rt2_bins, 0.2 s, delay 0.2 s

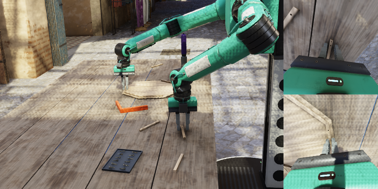R 683 -71 23, 0 0 -100, 99 13 0, 8. L 343 442 14, 0 0 -100, -99 -14 0, 24. Base. Camera 268 1773 589, 17 -94 -31, -99 -16 -5

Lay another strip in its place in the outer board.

0 128 128 128 128 128 128 255 128 128 128 128 128 128 254 128 128 128
